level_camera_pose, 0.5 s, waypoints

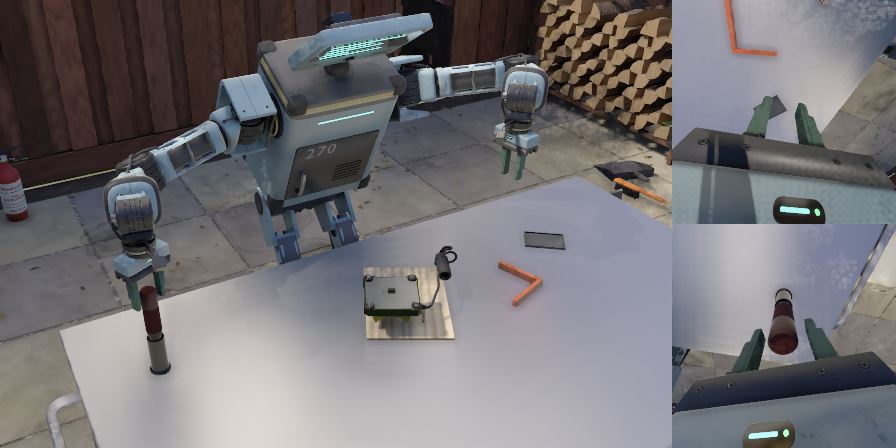R -411 965 1292, 0 100 0, -60 0 -80, 56. L 460 898 1747, 0 100 0, -60 0 80, 34. Base. Camera 1170, 0 52 86, 100 0 0
R397741573500600500440500420056 L615725687500600500440500580034 B500500500

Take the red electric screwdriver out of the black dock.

R397751573500600500440500420056
